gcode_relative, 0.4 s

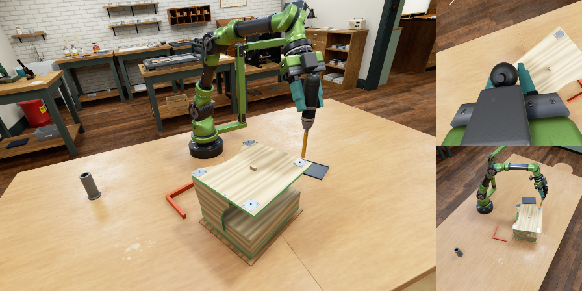R 523 146 1133, 53 -6 -85, -13 -99 -1, 36. Camera 957 -238 1350, -83 26 -50, 35 93 -9

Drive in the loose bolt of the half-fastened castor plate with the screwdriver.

G91 G1 X-3.0 Y0.2 Z1.1 A-0.1 B0.3 C-0.3 S26.1
